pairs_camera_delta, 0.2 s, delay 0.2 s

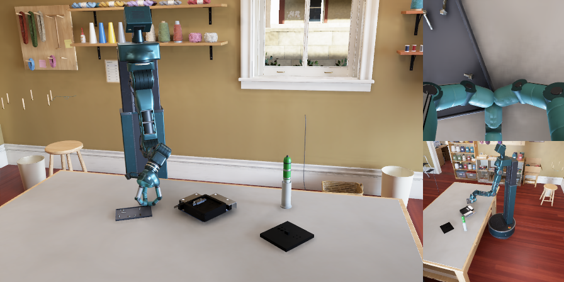R -280 280 1716, -10 98 16, 61 -7 79, 2, tips 0 -8 135, 8 5 136, -8 5 135. Base. Camera 1548, -3 -95 -30

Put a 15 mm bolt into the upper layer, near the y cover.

position x=-1 y=-6 z=-2 rotation rx=+0.1 ry=+0.0 rz=+0.0 grip=-2 thumb thumb_x=+0 thumb_y=+0 thumb_z=+1 index index_x=-3 index_y=-1 index_z=-2 middle middle_x=+4 middle_y=-2 middle_z=-3 | base forward=+0 left=+0 turn_left=+0.0
